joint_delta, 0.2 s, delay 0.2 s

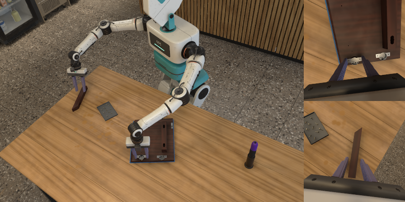R joints 88 44 -103 57 -73 62 -35, 635 -343 57, 22 21 -95, 69 -72 0, 48. L joints 83 35 -97 43 -85 79 60, 608 380 34, 0 0 -100, -79 62 0, 56. Torso joints 319. Base. Camera 974 1223 1479, -34 -59 -74, -80 59 -10

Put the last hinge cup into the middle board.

L495497500495500496498490 B500500500
